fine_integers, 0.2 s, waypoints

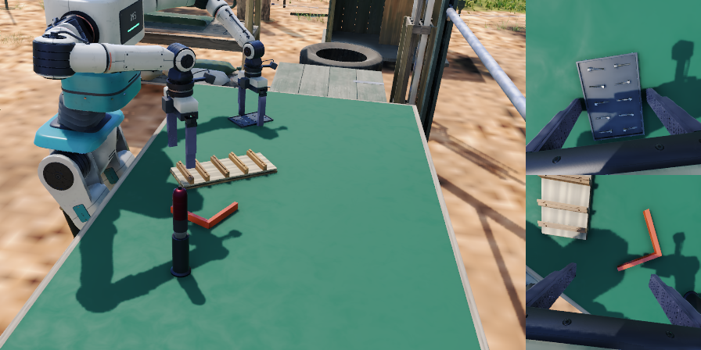R 378 -329 927, 0 0 -100, 57 -82 0, 128. L 474 338 773, 0 0 -100, 68 -73 0, 112. Base. Camera 729 -1654 1598, -9 88 -47, 99 13 6
37831,-32851,92719,-29993,-9313,-41,12800,47399,33822,77321,29200,11553,33,11238,0,0,0

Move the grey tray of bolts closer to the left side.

37829,-32849,92719,-29984,-9314,-38,12800,47399,33819,77326,29198,11546,34,8576,1,0,-1
